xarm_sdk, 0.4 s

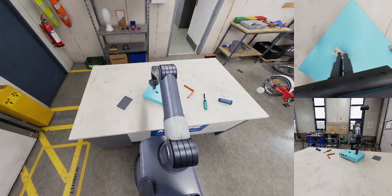R 684 2 82, -1 0 -100, 46 -89 -1, 6. Base. Head -6 54. Camera 15 146 843, 58 -6 -81, -10 -99 0
arm.set_servo_cartesian([684.3, 2.1, 82.4, -179.6, 0.4, 27.6])
arm.set_gripper_position(47)
base.move(0.0, 0.0, 0.0)
head.move(-5.9, 53.9)

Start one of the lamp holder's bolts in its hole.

arm.set_servo_cartesian([685.4, 3.6, 83.5, -179.6, 0.4, 27.4])
arm.set_gripper_position(28)
